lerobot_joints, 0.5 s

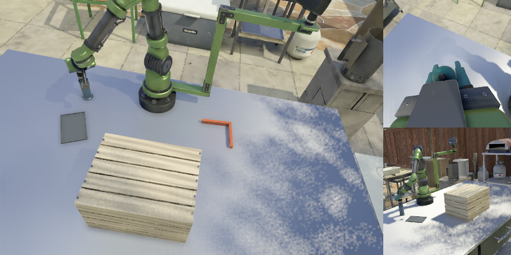R joints 24 5 -29 135 -74 64 109, 45 -318 155, -55 -46 -70, -64 76 0, 39. Camera 820 168 840, -64 1 -77, -13 98 12
{"j1.pos": 24.4, "j2.pos": 4.7, "j3.pos": -29.3, "j4.pos": 135.1, "j5.pos": -74.4, "j6.pos": 63.8, "j7.pos": 109.5, "grip.pos": 41}

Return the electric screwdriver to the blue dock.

{"j1.pos": 24.4, "j2.pos": 5.3, "j3.pos": -29.3, "j4.pos": 135.2, "j5.pos": -74.3, "j6.pos": 63.3, "j7.pos": 110.2, "grip.pos": 70}
